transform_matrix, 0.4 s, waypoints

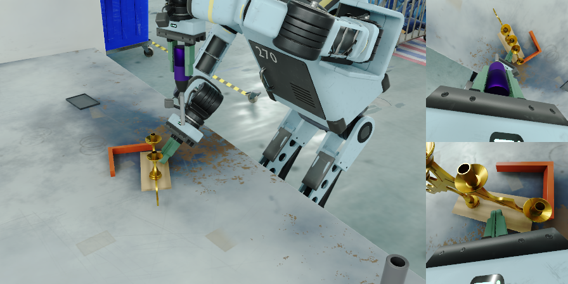R 513 8 781, 72 2 -69, 2 -100 -1, 0. L 488 87 1063, 2 1 -100, 35 -94 0, 36. Base. Camera 1000 1012 1442, -48 -73 -48, -84 54 1
right matrix: 0.694 0.025 0.719 0.513 0.013 -1.000 0.022 0.008 0.719 -0.005 -0.695 0.781; gripper: 0.000
left matrix: 0.937 0.349 0.020 0.488 0.349 -0.937 0.009 0.087 0.022 -0.002 -1.000 1.063; gripper: 0.036
base: 0.000 0.000 0.000

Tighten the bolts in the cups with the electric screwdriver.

right matrix: 0.706 0.026 0.708 0.513 0.018 -1.000 0.019 0.007 0.708 0.000 -0.706 0.773; gripper: 0.005
left matrix: 0.937 0.348 0.019 0.489 0.348 -0.937 0.009 0.087 0.021 -0.002 -1.000 1.063; gripper: 0.000
